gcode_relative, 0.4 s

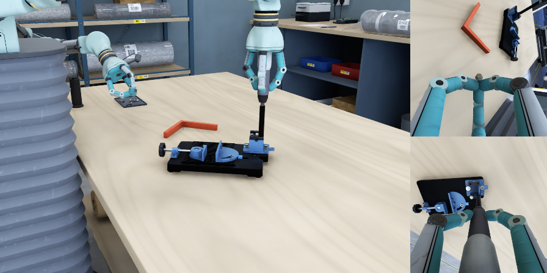R 639 -307 205, 0 -1 -100, 35 -94 0, 21, tips 0 -19 145, 15 11 145, -16 9 145. L 432 147 107, 23 -72 -65, 23 -61 76, 0, tips 0 9 132, 8 -4 132, -5 -3 131. Base. Camera 49 -1140 438, 43 84 -34, 89 -46 -1

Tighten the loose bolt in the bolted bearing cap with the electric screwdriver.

T1 G91 G1 X1.2 Y0.5 Z24.4 A0.0 B0.0 C0.0 S6.6
T2 G91 G1 X0.2 Y-0.5 Z0.0 A0.0 B0.0 C0.0 S0.6
